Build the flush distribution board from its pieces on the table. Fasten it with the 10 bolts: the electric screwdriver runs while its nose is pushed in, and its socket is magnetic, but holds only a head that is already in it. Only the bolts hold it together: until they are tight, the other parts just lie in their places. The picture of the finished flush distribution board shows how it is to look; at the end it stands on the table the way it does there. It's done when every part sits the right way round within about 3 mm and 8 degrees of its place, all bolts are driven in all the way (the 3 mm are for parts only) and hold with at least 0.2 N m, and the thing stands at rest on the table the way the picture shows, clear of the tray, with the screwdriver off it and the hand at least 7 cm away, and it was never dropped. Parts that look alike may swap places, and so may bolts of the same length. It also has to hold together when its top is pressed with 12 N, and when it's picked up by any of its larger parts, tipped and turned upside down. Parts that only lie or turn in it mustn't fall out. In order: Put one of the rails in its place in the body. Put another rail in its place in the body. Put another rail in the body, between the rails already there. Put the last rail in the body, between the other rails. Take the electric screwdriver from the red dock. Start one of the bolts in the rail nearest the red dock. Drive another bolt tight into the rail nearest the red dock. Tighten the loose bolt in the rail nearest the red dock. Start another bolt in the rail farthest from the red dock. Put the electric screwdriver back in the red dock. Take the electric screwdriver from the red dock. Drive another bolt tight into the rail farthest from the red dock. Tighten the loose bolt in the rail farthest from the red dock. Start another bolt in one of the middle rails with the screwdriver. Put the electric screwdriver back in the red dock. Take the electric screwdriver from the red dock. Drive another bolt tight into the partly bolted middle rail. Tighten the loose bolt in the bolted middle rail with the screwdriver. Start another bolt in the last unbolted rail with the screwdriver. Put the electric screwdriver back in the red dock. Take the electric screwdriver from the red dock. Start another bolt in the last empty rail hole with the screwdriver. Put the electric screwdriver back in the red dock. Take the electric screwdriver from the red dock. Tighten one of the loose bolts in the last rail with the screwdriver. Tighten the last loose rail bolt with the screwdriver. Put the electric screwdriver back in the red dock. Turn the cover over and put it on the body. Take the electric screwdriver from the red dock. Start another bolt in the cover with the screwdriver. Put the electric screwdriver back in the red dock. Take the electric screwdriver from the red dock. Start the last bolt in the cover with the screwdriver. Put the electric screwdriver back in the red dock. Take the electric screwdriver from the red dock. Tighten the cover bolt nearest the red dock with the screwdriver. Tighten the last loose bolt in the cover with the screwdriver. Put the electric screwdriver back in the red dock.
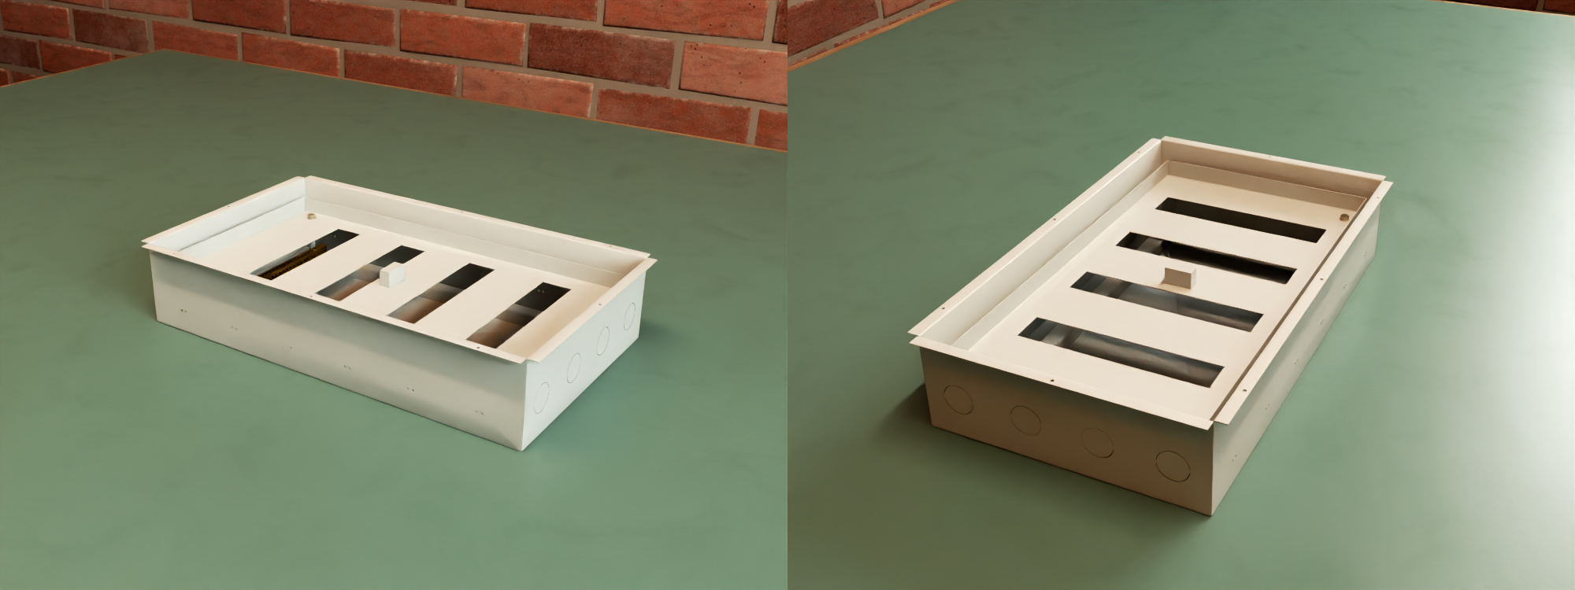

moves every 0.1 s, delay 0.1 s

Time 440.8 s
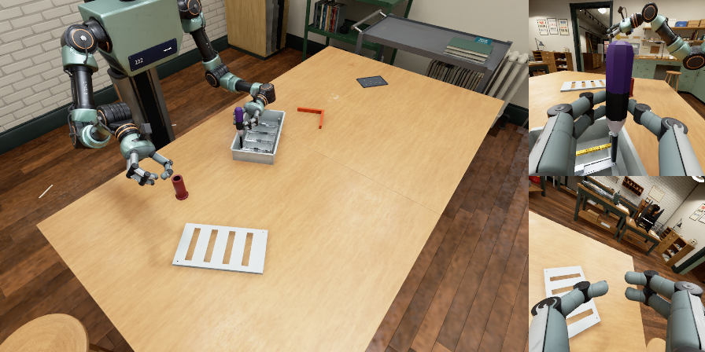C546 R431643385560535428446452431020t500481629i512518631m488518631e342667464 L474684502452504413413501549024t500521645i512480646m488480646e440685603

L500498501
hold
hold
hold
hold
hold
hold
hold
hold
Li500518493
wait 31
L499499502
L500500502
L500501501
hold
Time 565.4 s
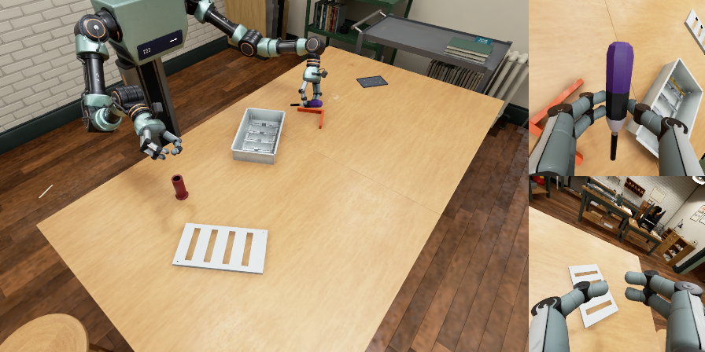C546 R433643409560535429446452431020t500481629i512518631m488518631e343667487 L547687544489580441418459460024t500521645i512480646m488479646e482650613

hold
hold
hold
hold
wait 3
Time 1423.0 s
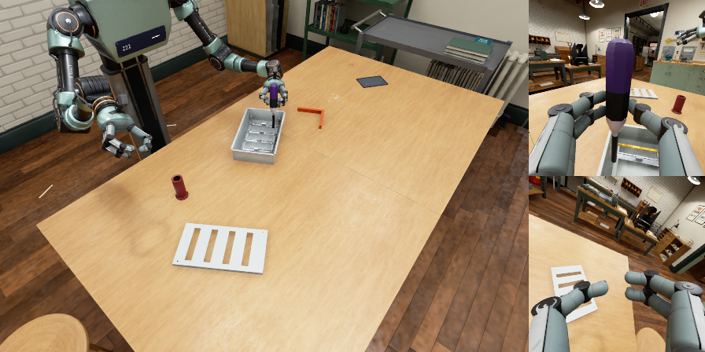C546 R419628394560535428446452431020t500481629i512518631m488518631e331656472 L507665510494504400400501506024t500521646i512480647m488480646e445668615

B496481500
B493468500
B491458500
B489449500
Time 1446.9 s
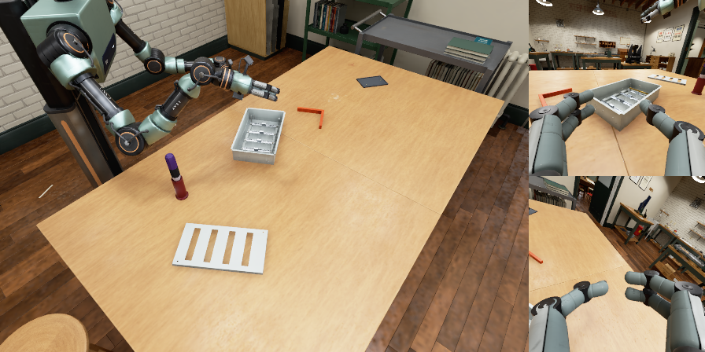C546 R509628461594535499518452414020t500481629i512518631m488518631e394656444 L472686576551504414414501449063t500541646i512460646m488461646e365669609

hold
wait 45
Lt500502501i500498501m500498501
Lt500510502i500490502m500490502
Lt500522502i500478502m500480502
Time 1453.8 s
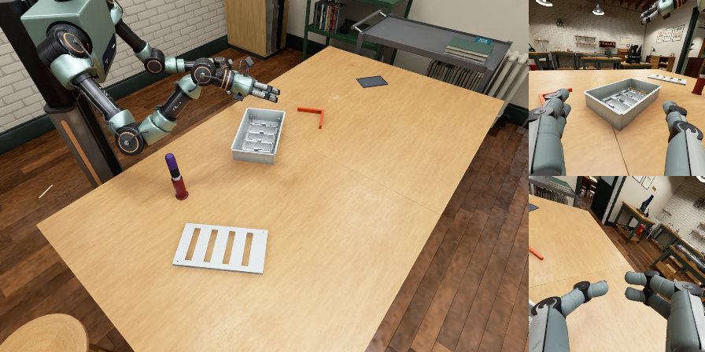C546 R509630460593537500521449416020t500481629i512518631m488518631e394655444 L472686575551504414414501449126t500575646i512426647m488426647e365669609

R496531491484490511500t500499501
R495537489482488513500i500501500m500501500
R493539487480485513500t500498501i500502500m500502500
R491538485479484513500t500499500
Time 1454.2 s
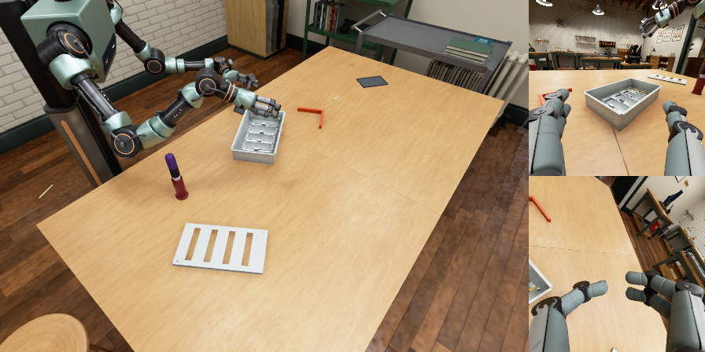C546 R507645456585553503542436436021t500480630i512519631m488519631e392655441 L472686575551504414414501449126t500575646i512426647m488426647e365669609

R490537484479483513500t500498500
R488536483480482512500
R487533482481481512500t500498500i500502500m500502500
R486532480481480512500
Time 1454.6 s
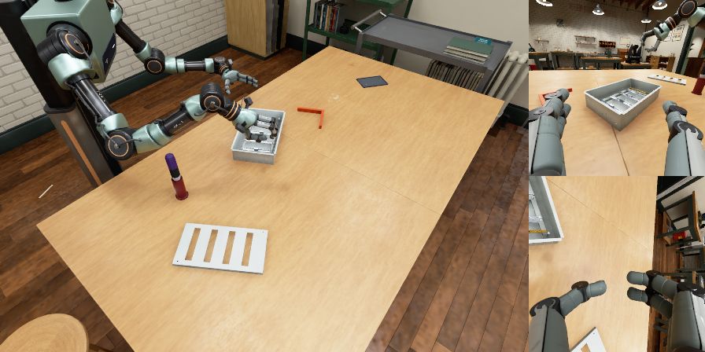C546 R503662448572569505568432472025t500478630i512520631m488520631e389654436 L472686575551504414414501449126t500575646i512426647m488426647e365669609

R485530479482479511500t500498500
R484530477483479511500
R482528475483478511500i500502500m500502500
R481527474484477511500t500499500
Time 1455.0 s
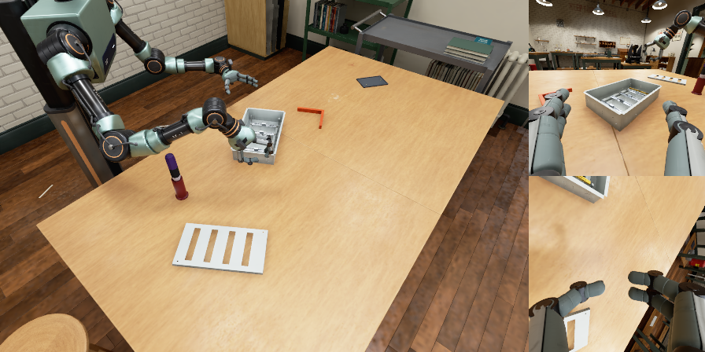C546 R496676439557582505581443513028t500477630i512522631m488522631e387652432 L472686575551504414414501449126t500575646i512426647m488426647e365669609

R479525474485477511500t500499500
R478524473487476511500
R477523473488476511500
R475523471489475511500
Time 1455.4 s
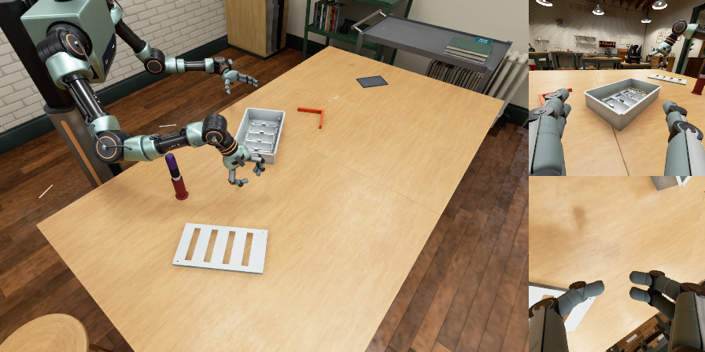C546 R487688426541591505577463552031t500476630i512524631m488523631e385650428 L472686575551504414414501449126t500575646i512426647m488426647e365669609

R474521471490474511500
R472518471492474511500
R469518470493473512500
R467517469495473512500
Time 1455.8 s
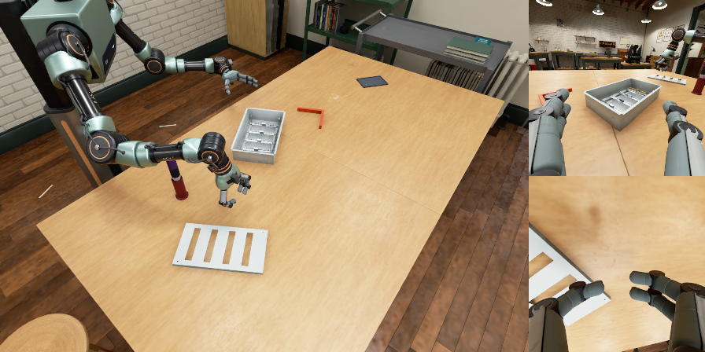C546 R475698413523597504554483583031t500476630i512524631m488524631e383647424 L472686575551504414414501449126t500575646i512426647m488426647e365669609

R467515472497474511500
R469512475499477509500
R474509480500481508500
R482505487500487506500
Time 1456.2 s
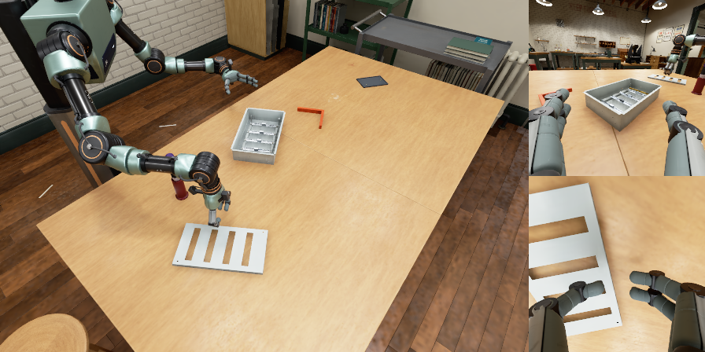C546 R461705401506600507522492597031t500476630i512524631m488524631e380644419 L472686575551504414414501449126t500575646i512426647m488426647e365669609

R490502494500493503500
R495500498
hold
hold
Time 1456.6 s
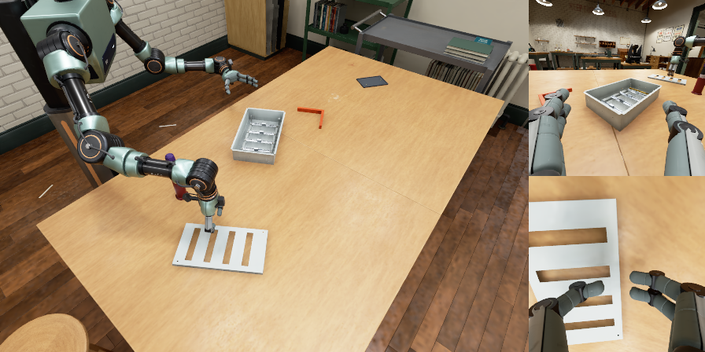C546 R457707398501600507513493599031t500476630i512524631m488524631e380643419 L472686575551504414414501449126t500575646i512426647m488426647e365669609

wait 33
R499500501
R499502500
R498506500499499500500
R498511501
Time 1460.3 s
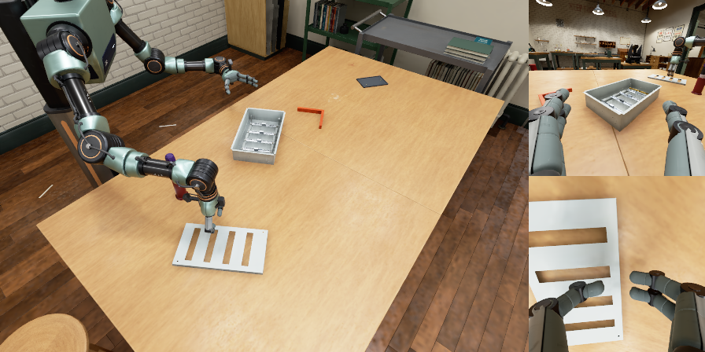C546 R457707398501600507513493599031t500476630i512524631m488524631e380644419 L472686575551504414414501449126t500575646i512426647m488426647e365669609

R498516501
R499517501
R499516501
R499512501
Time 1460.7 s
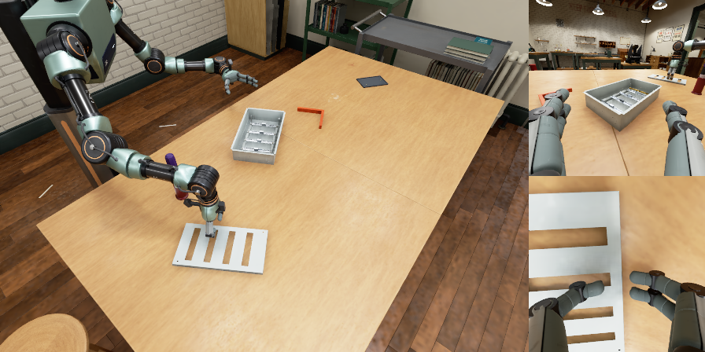C546 R457714398501600506512493599031t500476630i512524631m488524631e381646421 L472686575551504414414501449126t500575646i512426647m488426647e365669609

R499508500
R499504500
R499502501
hold
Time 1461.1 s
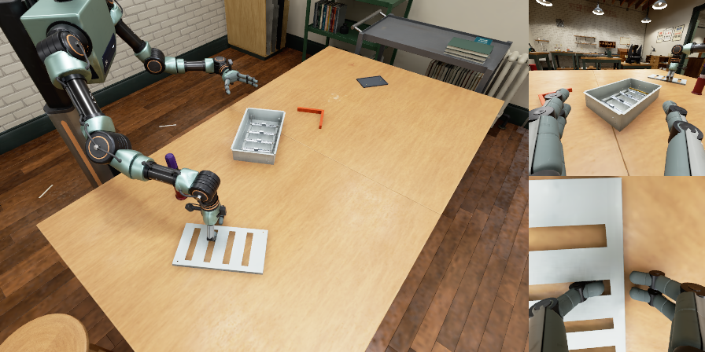C546 R457719398501600506512494599031t500476630i512524631m488524631e383647423 L472686575551504414414501449126t500575646i512426647m488426647e365669609

Rt500499500
hold
hold
hold
hold
hold
hold
hold
hold
hold
Rt500500501
hold
hold
hold
hold
hold
hold
hold
Rt500499501
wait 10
Rt500501500i500499499m500499499
hold
R499500501i500499500m500499500
Rt500501500
Rt500501500
hold
Rt500502501i500498500m500498500
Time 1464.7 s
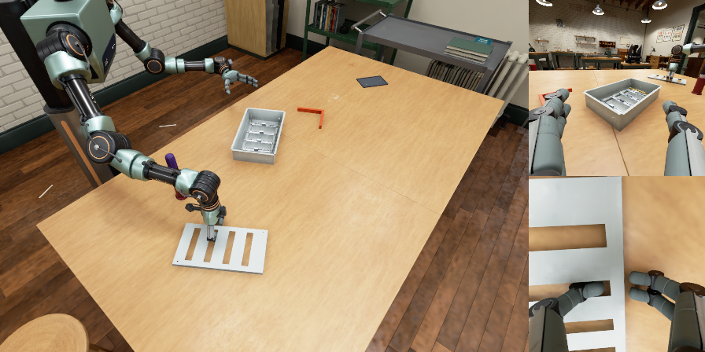C546 R457719398501600506512494599029t500476629i512523631m488522631e383647423 L472686575551504414414501449126t500575646i512426647m488426647e365669609

Rt500505501i500495500m500495500
Ri500495500m500495500
Rt500504500i500495500m500495500
Rt500503500i500495500m500495500
Ri500495500m500495500
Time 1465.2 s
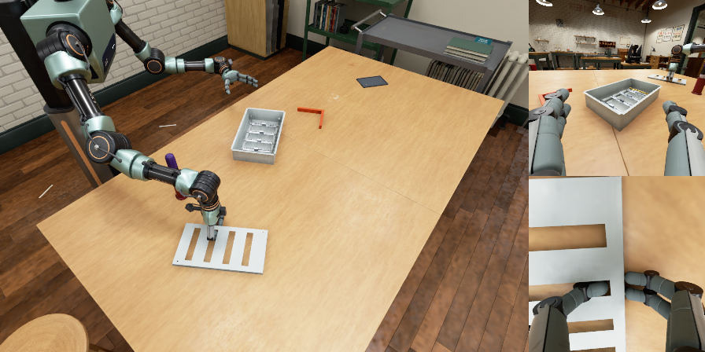C546 R457719398501600506512494599020t500481629i512517631m488517631e383647423 L472686575551504414414501449126t500575646i512426647m488426647e365669609

Rt500503500i500495500m500495500
Rt500503500i500500499m500500499
Rt500504500
Rt500500499i500498499m500498499
Rt500504497i500492497m500492497
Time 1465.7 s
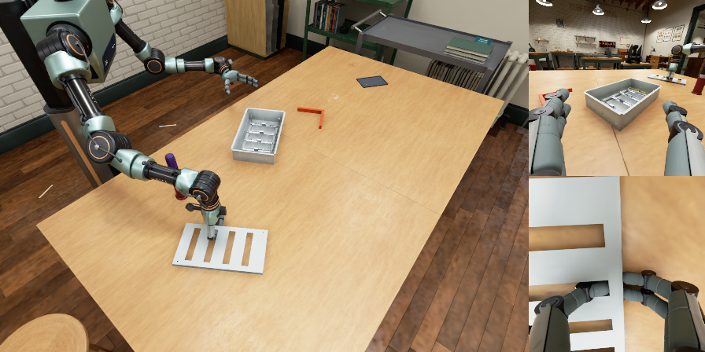C546 R457719398501600506512494599015t500484629i512515631m488515631e383647423 L472686575551504414414501449126t500575646i512426647m488426647e365669609

Rt500509495i500488495m500488495
Rt500512493i500488494m500488494
Ri500491496m500491496
R499498501t500512494i500492497m500492497
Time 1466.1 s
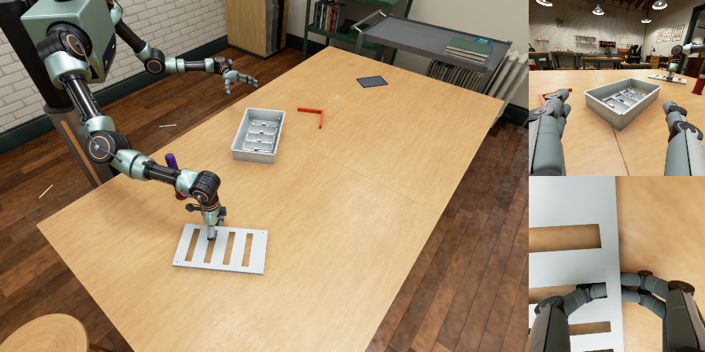C546 R457719398501600506512494599006t500486628i512509628m488509628e383647424 L472686575551504414414501449126t500575646i512426647m488426647e365669609

R499497501i500494499m500494499
Rt500507497m500493498
Rt500508496i500493497m500492497
Rt500509496i500492497m500491497
